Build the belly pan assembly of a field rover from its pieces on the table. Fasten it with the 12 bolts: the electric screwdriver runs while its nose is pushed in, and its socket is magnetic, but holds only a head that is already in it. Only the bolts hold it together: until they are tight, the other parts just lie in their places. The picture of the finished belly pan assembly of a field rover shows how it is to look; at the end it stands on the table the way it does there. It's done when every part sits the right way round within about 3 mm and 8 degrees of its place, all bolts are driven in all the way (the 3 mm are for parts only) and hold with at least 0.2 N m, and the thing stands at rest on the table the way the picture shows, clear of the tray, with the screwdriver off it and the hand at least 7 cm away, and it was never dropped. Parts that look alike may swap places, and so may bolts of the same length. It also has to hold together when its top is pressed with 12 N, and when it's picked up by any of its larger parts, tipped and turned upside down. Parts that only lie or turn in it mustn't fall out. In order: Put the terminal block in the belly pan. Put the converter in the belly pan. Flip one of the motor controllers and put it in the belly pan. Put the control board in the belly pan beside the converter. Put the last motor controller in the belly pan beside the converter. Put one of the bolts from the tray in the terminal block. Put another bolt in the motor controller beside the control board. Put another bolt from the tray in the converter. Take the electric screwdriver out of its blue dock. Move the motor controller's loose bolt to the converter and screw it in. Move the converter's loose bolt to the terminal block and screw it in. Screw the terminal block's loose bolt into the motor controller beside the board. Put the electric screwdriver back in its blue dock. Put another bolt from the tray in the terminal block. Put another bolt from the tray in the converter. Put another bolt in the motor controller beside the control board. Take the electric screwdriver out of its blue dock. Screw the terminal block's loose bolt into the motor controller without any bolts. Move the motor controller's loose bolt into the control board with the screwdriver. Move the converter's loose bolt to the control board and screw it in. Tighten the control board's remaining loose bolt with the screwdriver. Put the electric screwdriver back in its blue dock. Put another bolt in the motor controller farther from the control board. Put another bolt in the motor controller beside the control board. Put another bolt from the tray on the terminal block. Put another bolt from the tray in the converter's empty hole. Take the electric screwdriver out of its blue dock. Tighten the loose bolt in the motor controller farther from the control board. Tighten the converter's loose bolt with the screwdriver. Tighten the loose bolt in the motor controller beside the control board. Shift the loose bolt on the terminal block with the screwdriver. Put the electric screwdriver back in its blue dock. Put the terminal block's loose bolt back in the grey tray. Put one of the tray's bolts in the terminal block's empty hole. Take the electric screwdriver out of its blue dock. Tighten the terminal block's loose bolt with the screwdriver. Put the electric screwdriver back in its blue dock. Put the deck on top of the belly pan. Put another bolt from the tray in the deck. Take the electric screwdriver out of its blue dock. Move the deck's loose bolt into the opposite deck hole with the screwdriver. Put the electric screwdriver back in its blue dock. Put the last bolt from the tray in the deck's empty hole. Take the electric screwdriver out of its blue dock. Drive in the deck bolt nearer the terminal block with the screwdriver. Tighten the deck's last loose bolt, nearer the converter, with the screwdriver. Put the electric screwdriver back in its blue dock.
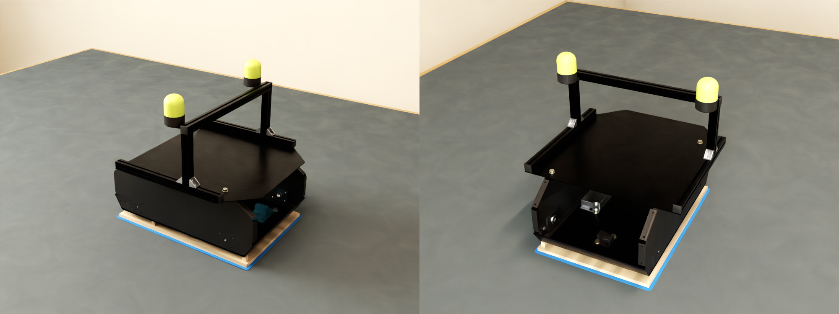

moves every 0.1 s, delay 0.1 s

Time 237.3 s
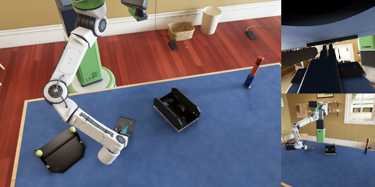C548 R483758416524547585404500527008e417676406

hold
hold
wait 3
R499500500
R499501500
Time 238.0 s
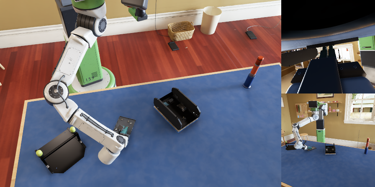C548 R483759417524547585404500527008e417676406

hold
hold
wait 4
R500500500500501500492
hold
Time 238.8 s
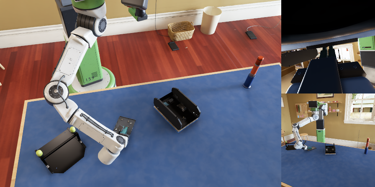C548 R483759417524547585404500527008e417677406

R500500501500500500500
hold
hold
hold
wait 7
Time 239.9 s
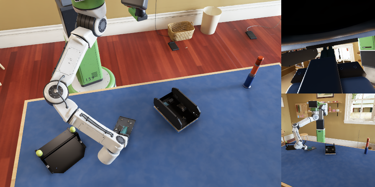C548 R483759417524547585404500527005e416677406

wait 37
R500499500
R501490501498498497500
R502479502496496494500e490484498
R506479504492493487500
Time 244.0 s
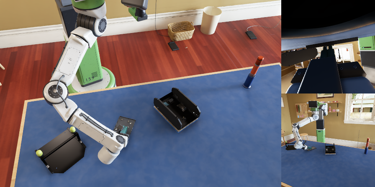C548 R483758417524547585404502526005e415676406

R509487506488488480500
R511493508485485477500
R512495507485484477500e490499504
R512496507485484477500
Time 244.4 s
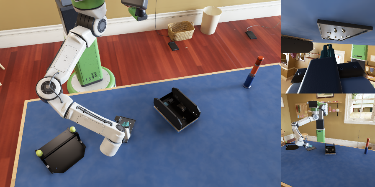C548 R487751420524556579406534504005e409672408

R511497507484483478500
R511496506484482479500
R511496506484481479500e496500503
R511497506485481480500
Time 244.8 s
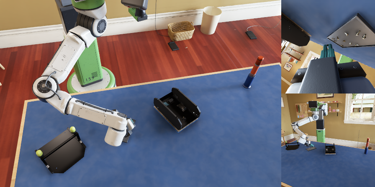C548 R491750422524564573422557475005e407673409

R511497506485480481500
R512496506485480481500
R511495506484479482500
R512496505484478483500e501498498
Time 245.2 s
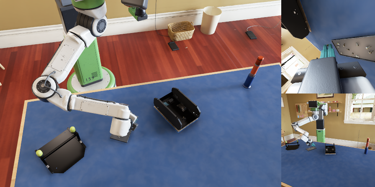C548 R496749424524573564453567442005e406674410

R513497505484477483500
R512497505485477484500
R511497505485477485500
R512497504485476486500
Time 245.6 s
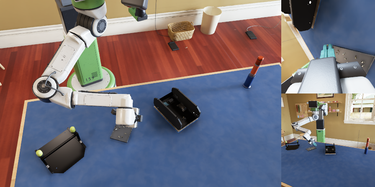C548 R501747427523581554493557418005e407673409

R512496505485476486500e507495494
R513496505485475487500
R513496505485475488500
R514495505485474489500
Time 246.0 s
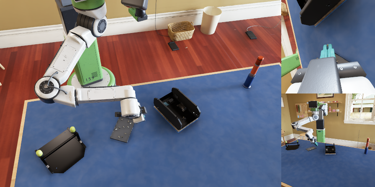C548 R507746429523588542540532414005e411672406

R513495505485474489500
R514495505485474490500
R514495505485474491500
R514495505485473492500
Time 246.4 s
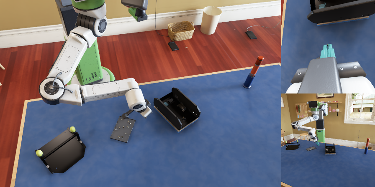C548 R513743431522592531573505432005e418669403

R514494505485472493500e522487490
R514494505485472494500
R514495506485472495500
R513495506485472496500
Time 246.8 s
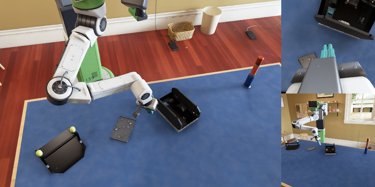C548 R519741433521596519594485469005e428664399

R514495506485472496500
R514495507486472497500
R514495507486472499500
R515494507486472500500
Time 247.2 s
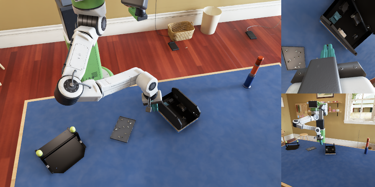C548 R525739436520598507597479514005e440658396

R515494507486471500500
R514494507486471501500
R514494508486472502500e541477500
R514494508486472503500
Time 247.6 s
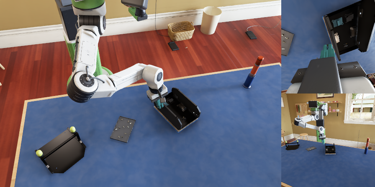C548 R531737438519598496584486553005e452652395

R514494508486471504500
R514494508486471505500
R513496509486472506500
R513496509487472507500
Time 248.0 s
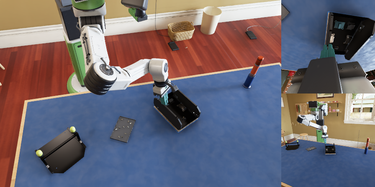C548 R537735442518597482550507587005e474641398

R514496508487472507500
R513498508487472508500
R511500508487473509500
R509506507487473511500
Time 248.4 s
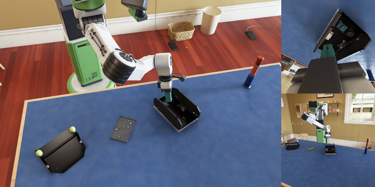C548 R542734445518594472514526596005e487635403

R508515506487474511500e532509517
R504528503491482508500e516534507
R498541499496492503500e499552498
R495540497499497500500e489552495
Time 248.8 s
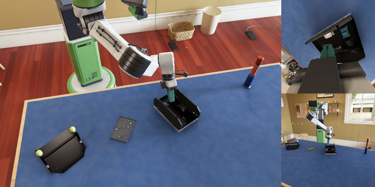C548 R546740448515591461476541588005e499639410

R496529497e486542495
R498514499500500500500
R499506500e496511500
hold
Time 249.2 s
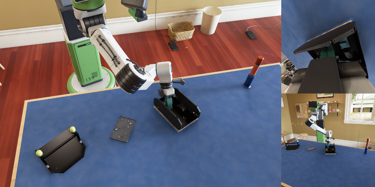C548 R544753447516591461473542587005e495656408

hold
hold
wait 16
R500500500
R500502500
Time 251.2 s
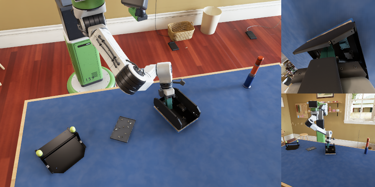C548 R544753447516591461473542587005e494657408

R500505501
R500506501
R500505501
R500503501
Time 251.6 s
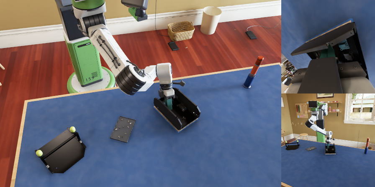C548 R544755447516591461473542587005e494658409

R500502500
R499501500
hold
hold
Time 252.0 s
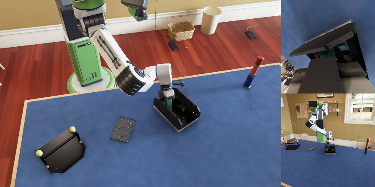C548 R544756447516591461473542587005e495659409

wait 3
R501501500
R501502500
R500502500
R500501500
R500501500
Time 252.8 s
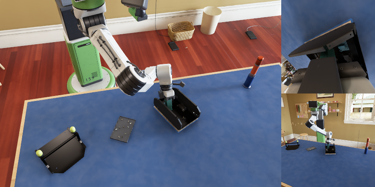C548 R544757447516591461473542587005e495659409

hold
hold
R500501500
hold
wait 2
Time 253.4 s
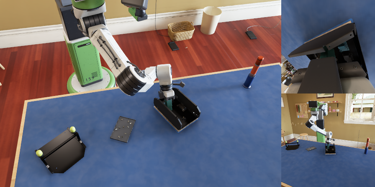C548 R544757447516591461473542587005e495660409

hold
hold
R500501500501500500514
R500501500501500500505
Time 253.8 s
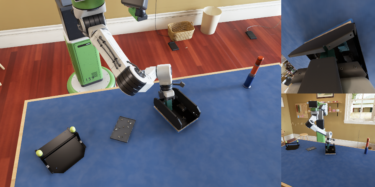C548 R544757447516591461473542587005e495660409

hold
hold
hold
R500500499
